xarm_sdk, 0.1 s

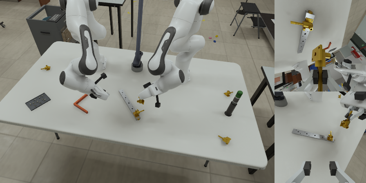R 519 -104 210, -40 62 -67, 69 69 23, 38. L 483 122 198, 2 -73 -68, 84 -36 41, 8. Camera 1295 226 1075, -69 -12 -72, -19 98 2
right.set_servo_cartesian([519.1, -104.0, 210.3, 160.8, -44.6, 148.8])
right.set_gripper_position(399)
left.set_servo_cartesian([483.2, 121.9, 197.8, 148.8, 37.3, 46.6])
left.set_gripper_position(81)

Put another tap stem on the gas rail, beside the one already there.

right.set_servo_cartesian([521.2, -50.8, 213.6, 152.3, -55.8, 154.9])
left.set_servo_cartesian([466.0, 87.0, 211.7, 133.4, 36.9, 32.2])
left.set_gripper_position(0)
